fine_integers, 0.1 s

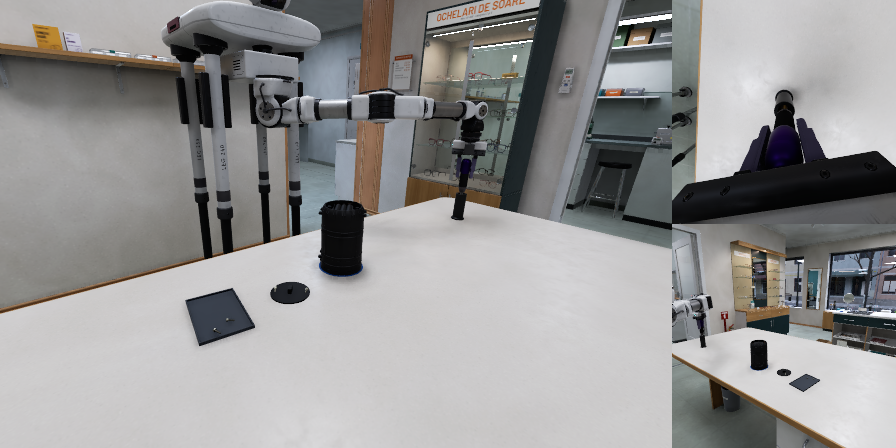R 675 540 172, 0 0 -100, 86 50 0, 35. Base. Camera 1242 -581 377, -71 62 -34, 65 76 3
67451,53955,17246,15630,27232,38,3539,0,0,0

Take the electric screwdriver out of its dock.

67466,53857,22246,15624,27224,39,46,-2,-1,0
